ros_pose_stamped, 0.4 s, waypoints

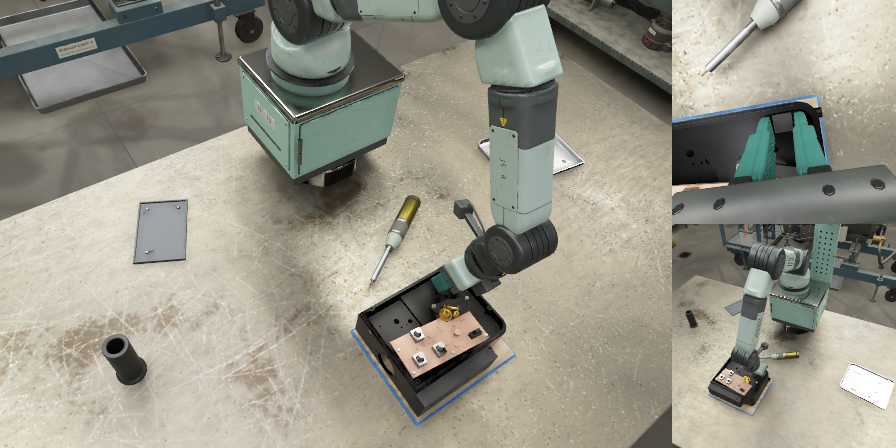R 432 -15 73, -33 1 -94, 3 100 0, 23. Camera 662 -489 829, -46 40 -80, 57 82 8
pose: {position: {x: 0.4324, y: -0.0153, z: 0.0729}, orientation: {x: -0.016, y: -0.985, z: -0.004, w: 0.170}}
gripper: {position: 0.0231}

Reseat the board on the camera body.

pose: {position: {x: 0.4341, y: -0.0184, z: 0.0925}, orientation: {x: -0.016, y: -0.986, z: -0.005, w: 0.163}}
